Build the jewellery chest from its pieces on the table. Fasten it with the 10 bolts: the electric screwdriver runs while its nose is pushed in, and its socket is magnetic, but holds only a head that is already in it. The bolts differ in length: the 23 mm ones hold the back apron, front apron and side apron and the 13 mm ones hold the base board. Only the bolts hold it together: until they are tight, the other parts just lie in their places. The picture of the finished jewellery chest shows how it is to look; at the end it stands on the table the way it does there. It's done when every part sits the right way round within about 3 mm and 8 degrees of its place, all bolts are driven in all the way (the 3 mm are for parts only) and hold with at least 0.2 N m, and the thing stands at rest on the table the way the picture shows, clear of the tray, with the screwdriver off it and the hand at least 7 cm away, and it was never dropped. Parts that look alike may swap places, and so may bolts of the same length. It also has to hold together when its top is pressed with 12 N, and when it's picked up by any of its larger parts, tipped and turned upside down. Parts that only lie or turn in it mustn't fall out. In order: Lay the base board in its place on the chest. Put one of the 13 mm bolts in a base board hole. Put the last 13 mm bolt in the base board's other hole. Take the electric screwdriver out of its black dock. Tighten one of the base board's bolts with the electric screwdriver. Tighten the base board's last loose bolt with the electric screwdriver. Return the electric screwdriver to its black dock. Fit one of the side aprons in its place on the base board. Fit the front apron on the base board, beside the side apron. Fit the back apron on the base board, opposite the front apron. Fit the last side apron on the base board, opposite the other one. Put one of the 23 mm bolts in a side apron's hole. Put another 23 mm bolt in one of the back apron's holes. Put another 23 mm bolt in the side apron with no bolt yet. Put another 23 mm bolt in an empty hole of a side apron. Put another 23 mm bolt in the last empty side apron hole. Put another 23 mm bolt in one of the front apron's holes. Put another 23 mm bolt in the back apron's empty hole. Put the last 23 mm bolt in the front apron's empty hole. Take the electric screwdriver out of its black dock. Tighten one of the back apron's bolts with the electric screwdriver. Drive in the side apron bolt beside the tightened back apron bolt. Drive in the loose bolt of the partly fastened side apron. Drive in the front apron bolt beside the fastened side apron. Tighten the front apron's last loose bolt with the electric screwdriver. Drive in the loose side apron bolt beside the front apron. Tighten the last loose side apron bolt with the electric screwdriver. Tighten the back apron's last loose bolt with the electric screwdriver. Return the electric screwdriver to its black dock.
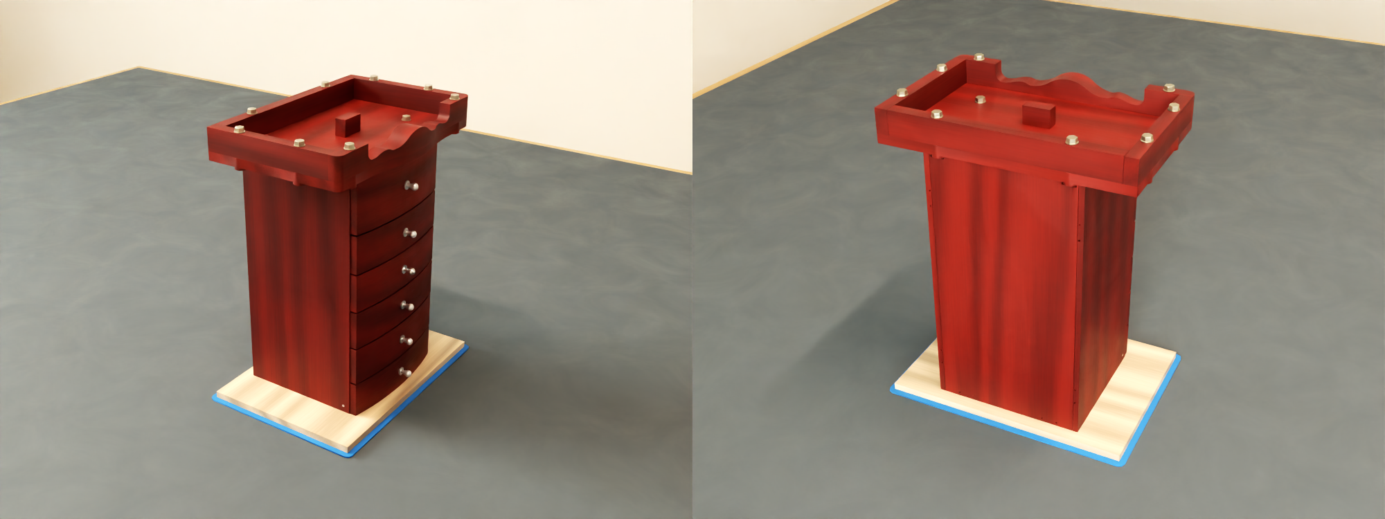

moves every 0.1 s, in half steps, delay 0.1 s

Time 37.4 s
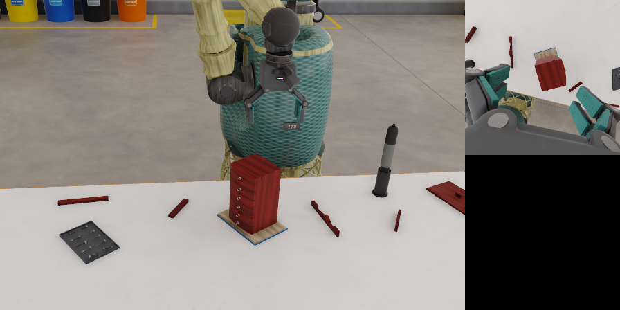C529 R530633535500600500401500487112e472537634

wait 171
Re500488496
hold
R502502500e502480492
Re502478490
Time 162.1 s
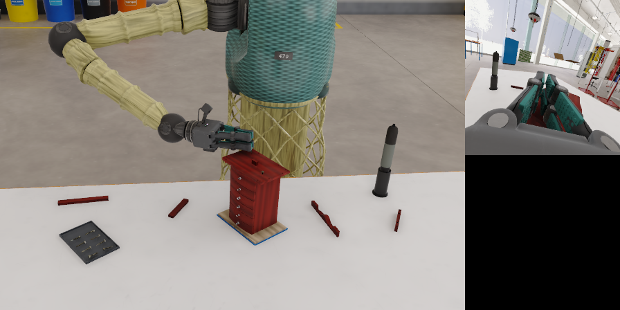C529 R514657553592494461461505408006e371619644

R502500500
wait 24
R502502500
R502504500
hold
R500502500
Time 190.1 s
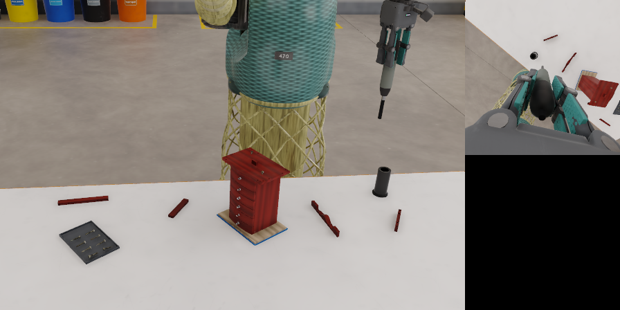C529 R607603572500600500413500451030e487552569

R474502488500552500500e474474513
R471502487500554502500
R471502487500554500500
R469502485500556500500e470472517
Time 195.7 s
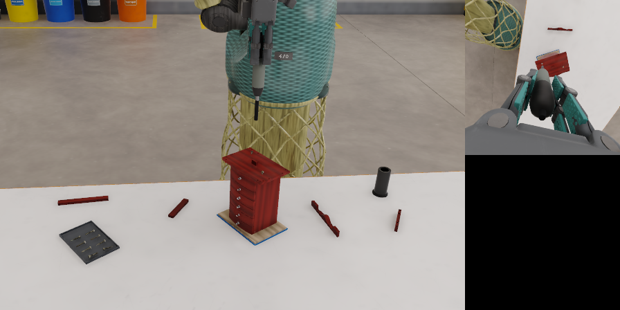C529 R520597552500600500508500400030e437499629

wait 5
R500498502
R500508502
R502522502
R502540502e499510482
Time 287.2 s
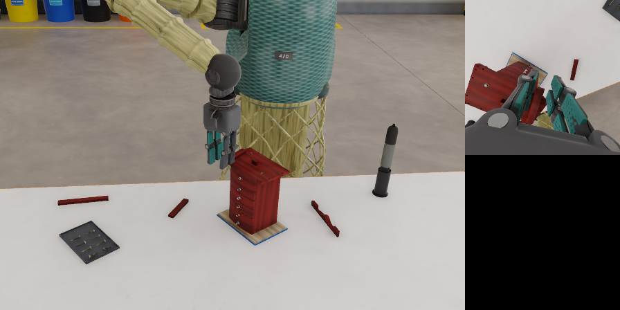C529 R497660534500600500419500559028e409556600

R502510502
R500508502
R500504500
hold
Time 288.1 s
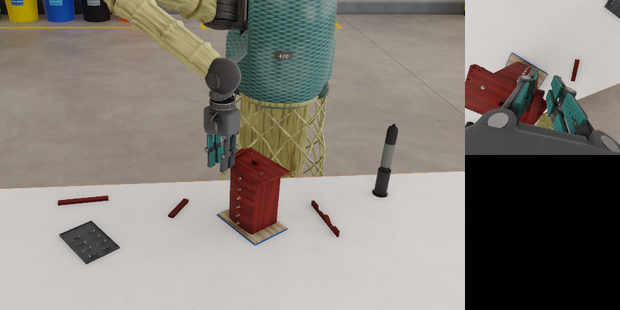C529 R497663534500600500419500559027e409556599

hold
hold
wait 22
R500498500
R500486500498500498500
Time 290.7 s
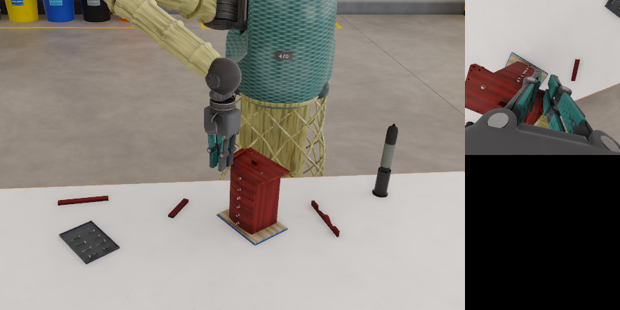C529 R498663534500600501419500559016e409556599

R502476498495498495500
R502478498489496484500e461514531
R501486496481494475500
R501492494478494469500
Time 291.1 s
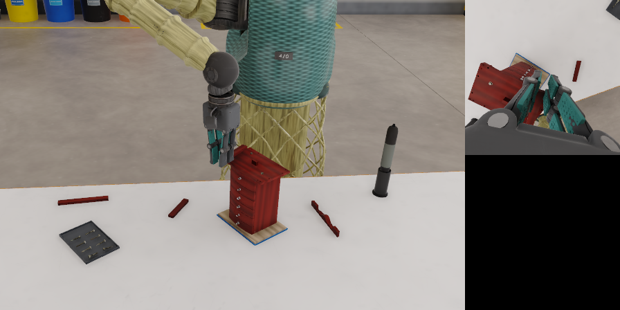C529 R498659533505600496419506558016e405557602

R503494493478494467500
R505498491478494467500e438554551
R505500493480494467500
R501500492480494467500
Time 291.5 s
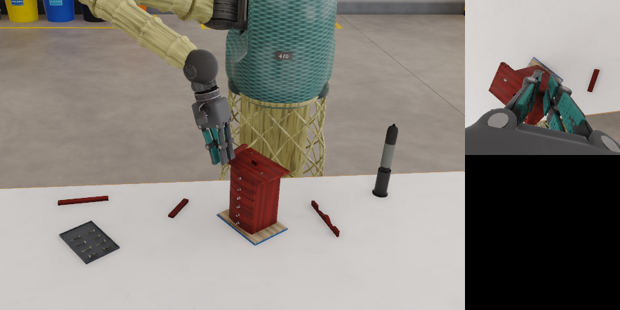C529 R498658532528594482421533551016e393565613

R501502492480494465500
R503502493480494465500
R505502493480494467500
R503504493480494467500
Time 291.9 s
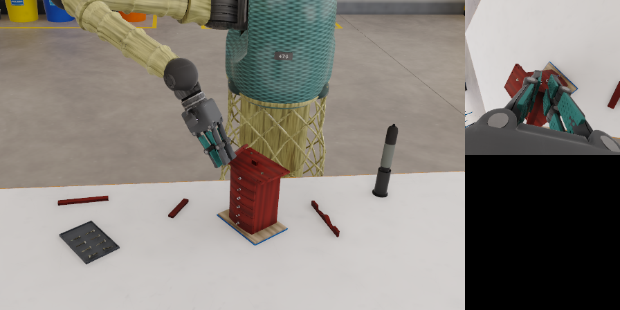C529 R499658530551581471430558541016e383577622

R503506491480494465500
R501504494482494465500
R501504494482494465500
R501504494482494469500e481578530
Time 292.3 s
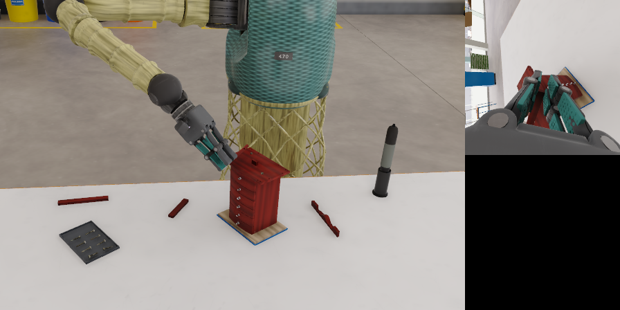C529 R499659529570562464445578529016e376590630

R501504496485494472500e486570525
R503502495487496474500e492568522
R501504496487496474500e494574521
R502504498487496474500
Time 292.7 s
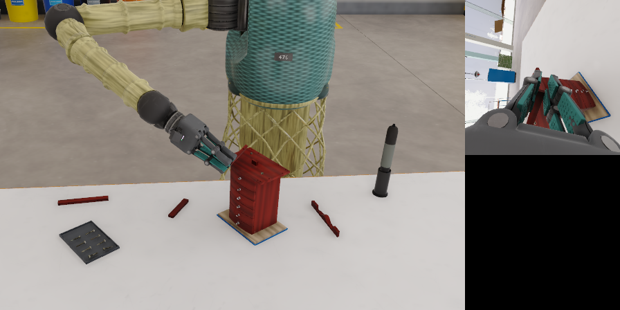C529 R500659528582542462462591518016e373604635

R502510500489496473500e499582520
R499504496489496473500e503568516
R502504498487496474500e504566511
R504506499487496472500e508572511
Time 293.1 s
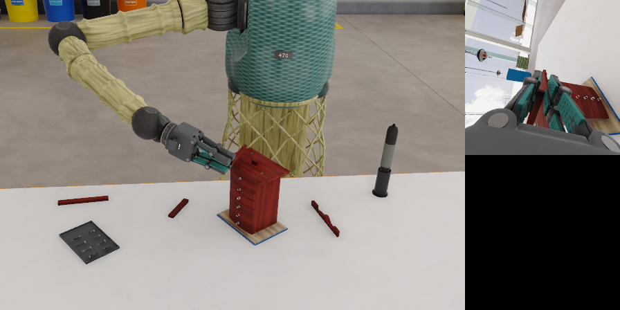C529 R499660527589523462479597509016e373619639

R504508497488494467500e513572506
R502514498490496475500
R502522498
R504516499499500496500
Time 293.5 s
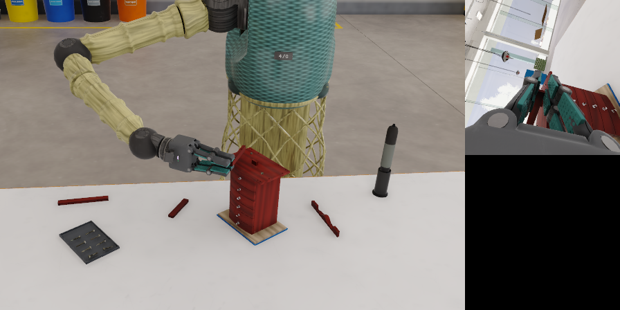C529 R500662526593502464498600500016e375632640

R504506501
hold
hold
hold
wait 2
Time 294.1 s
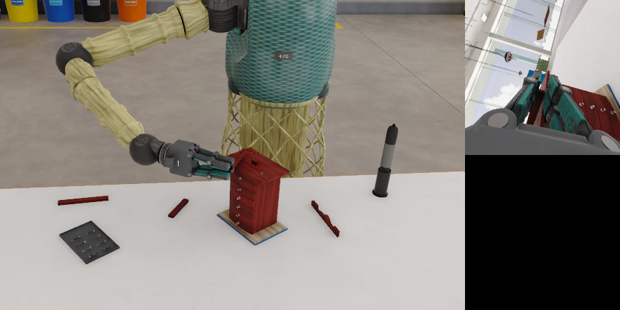C529 R500664526593500464500600500016e376635640

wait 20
R502502500
R502504500
R502504502498500502500
hold
R502502500500500500500
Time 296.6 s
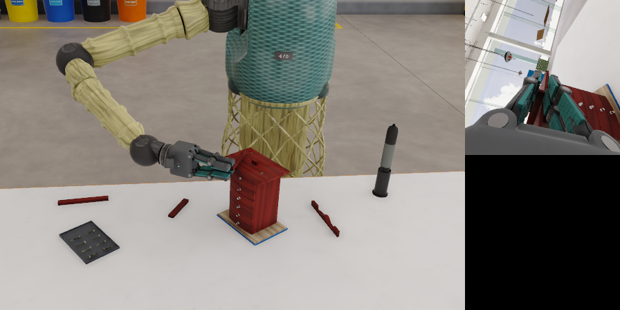C529 R500665526593501464499600500016e376635640

R502502500
R500502500
R500502500
hold
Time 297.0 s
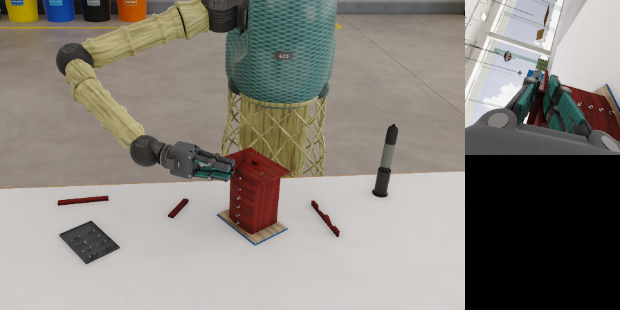C529 R500665526593501464499600500016e376635640

hold
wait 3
R502502500500500502514
R502502500500500502511
hold
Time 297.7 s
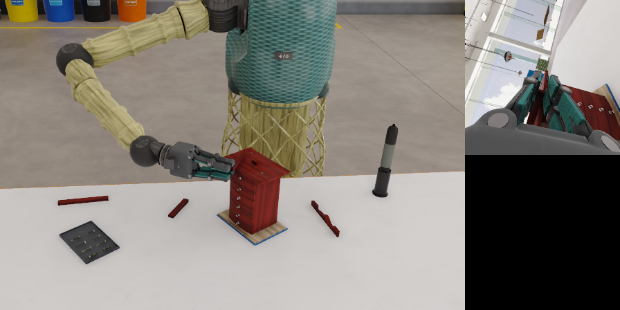C529 R500665526593501464499600500016e376635640

hold
hold
R500498502
hold
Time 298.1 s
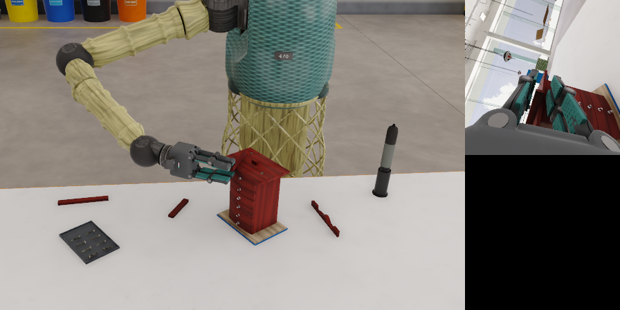C529 R500666526593501464499600500027e376635640

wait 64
R498498502
R487492508500500502500
R482488511504500510493
R490484512508500523500e485448507
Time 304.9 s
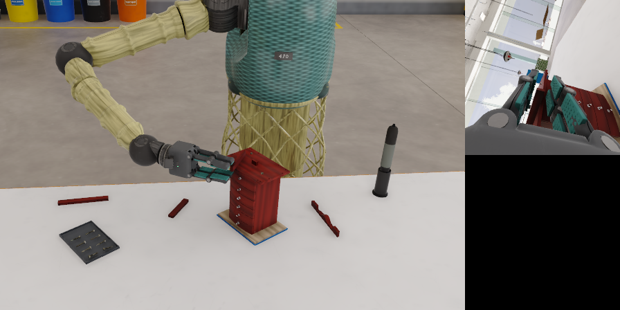C529 R499665527593502464498600500027e375634641

R499484508512500533500e487438498
R505484505514498534500e492432487
R505484503514498534500e495430483
R505486503514500536500e499432480
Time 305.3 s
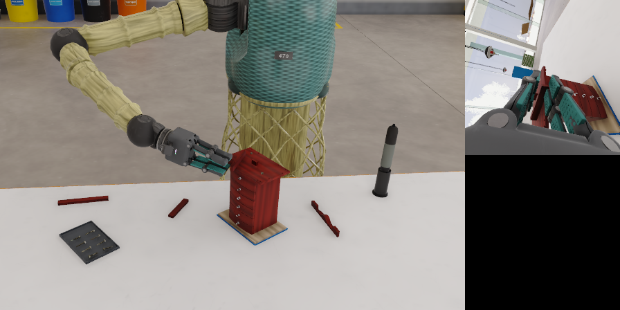C529 R498662529591523465479597508020e372622641

R505486505514500534500e502434477
R505486505512500533500
R505488503512500533500e509434472
R507488505514500532500
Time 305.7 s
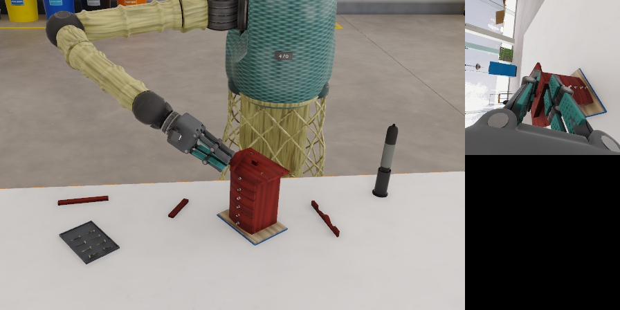C529 R498659530582547468456588516020e373607636

R509488507514500534500
R509490507514500536500
R509488507514500536500
R512490508515500538500
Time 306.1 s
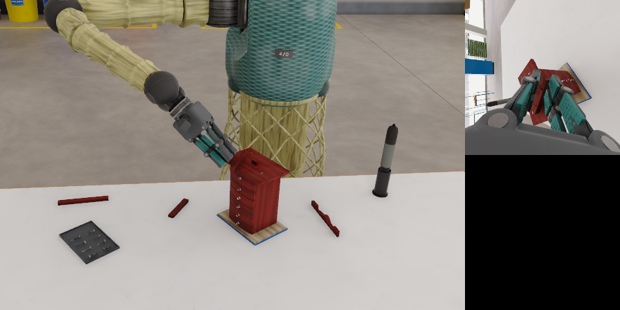C529 R500657531568568474436573524020e376594629

R512492510515500538500
R514494512514498536500e542448448
R516496511514498536500
R516500511515500538500
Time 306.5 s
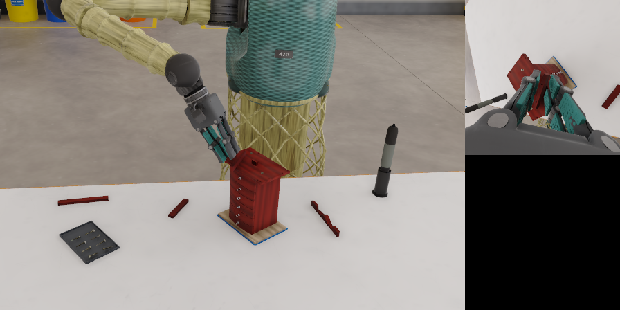C529 R502655533547586481419551530020e384581619

R516500511515500538500e559448439
R516500511514498536500
R516500511516498536500
R518500513514500534500
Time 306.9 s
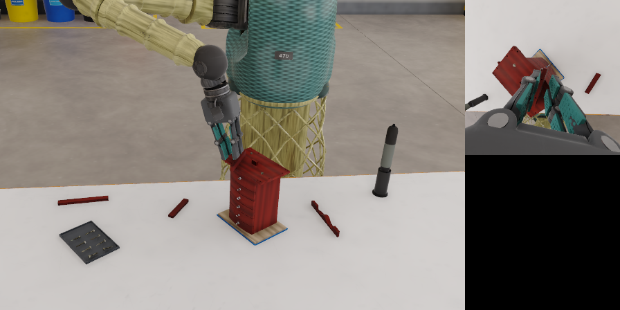C529 R504655535522597491409524534020e395571607

R523502514514500532500e570462445
R520510513510500523500
R514518508
R505516505
